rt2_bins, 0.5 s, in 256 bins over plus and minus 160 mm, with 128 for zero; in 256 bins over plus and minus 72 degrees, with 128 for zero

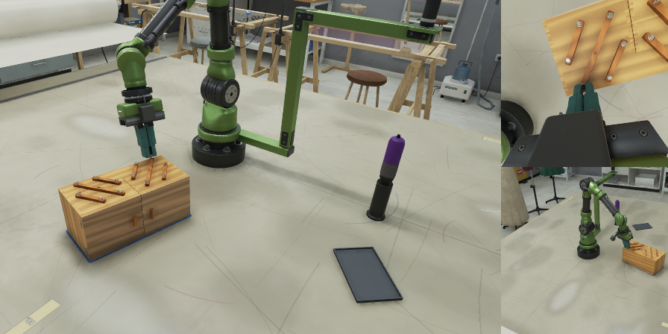R 297 -1 898, 11 26 -96, 93 -36 1, 6. Camera 879 607 1348, -75 -42 -51, -52 85 6

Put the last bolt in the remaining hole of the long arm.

0 129 126 129 128 128 128 255
